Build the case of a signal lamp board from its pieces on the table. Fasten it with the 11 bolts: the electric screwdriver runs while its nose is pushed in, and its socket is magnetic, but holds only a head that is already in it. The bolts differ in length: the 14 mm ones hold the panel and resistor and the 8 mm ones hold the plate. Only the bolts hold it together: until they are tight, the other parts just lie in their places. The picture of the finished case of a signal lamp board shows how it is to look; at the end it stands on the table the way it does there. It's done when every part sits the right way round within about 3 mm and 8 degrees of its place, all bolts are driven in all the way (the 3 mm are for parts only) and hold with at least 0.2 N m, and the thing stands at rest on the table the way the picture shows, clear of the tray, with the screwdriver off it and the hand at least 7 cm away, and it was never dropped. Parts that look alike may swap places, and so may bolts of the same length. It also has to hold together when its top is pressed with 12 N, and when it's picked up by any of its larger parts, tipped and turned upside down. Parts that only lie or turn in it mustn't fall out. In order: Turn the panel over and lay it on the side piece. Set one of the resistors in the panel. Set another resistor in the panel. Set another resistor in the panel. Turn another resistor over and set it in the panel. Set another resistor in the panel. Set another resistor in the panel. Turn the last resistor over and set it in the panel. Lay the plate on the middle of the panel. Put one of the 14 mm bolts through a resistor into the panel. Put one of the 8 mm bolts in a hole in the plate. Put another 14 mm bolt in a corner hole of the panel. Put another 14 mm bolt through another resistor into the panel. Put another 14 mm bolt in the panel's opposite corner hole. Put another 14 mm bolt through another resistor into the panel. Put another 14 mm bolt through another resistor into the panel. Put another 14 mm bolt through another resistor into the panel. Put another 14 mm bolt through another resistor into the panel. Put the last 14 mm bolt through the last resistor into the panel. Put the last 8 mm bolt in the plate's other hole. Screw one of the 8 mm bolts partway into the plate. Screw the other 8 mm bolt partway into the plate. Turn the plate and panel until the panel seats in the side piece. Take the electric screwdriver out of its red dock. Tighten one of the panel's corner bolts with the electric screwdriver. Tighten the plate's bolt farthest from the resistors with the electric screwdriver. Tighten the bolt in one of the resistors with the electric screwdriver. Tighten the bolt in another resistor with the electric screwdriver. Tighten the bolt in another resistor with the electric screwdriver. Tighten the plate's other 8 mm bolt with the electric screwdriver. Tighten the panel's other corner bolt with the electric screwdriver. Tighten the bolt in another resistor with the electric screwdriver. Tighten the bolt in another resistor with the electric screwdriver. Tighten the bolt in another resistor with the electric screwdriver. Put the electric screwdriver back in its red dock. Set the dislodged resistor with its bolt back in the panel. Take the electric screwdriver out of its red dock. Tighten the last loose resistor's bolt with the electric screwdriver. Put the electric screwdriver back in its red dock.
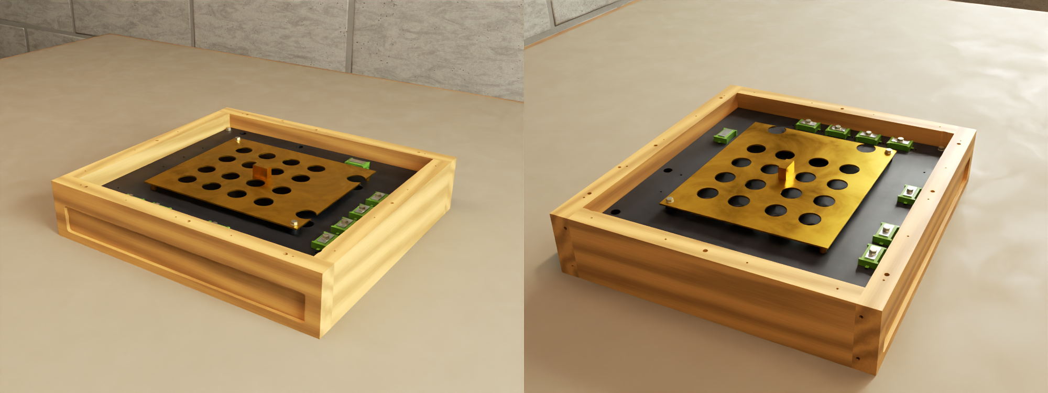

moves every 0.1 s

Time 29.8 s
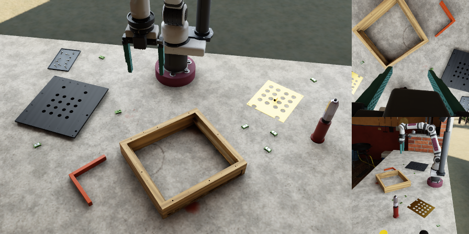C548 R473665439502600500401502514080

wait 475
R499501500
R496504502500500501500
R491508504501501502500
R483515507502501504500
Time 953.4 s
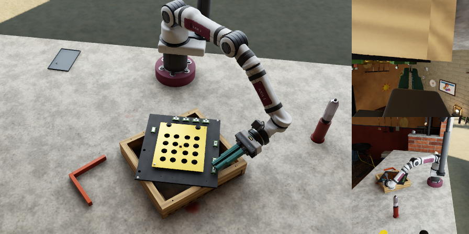C548 R524722396418527450552500415006

R500501500
hold
R500500501
hold
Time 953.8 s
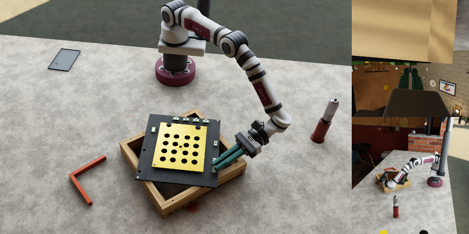C548 R524722396418527450552500415006

R500500500
R500501499
hold
hold
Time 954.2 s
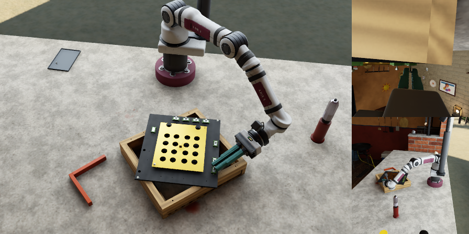C548 R524722396418527450552500415006

hold
R500501500
R500502500
R500503500
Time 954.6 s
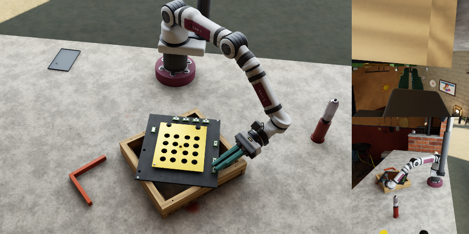C548 R524723396418527450552500415006

R500504500
R500504500
R500503500
hold
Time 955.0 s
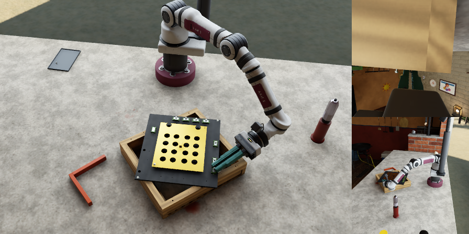C548 R524724396417526450552500414006

R500500500500500500500
hold
hold
hold
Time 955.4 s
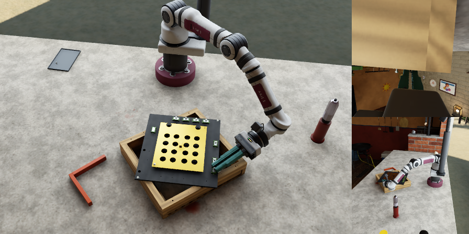C548 R524724396417526450552500414006

hold
hold
hold
R500500500500500500515
R500500500501500500507
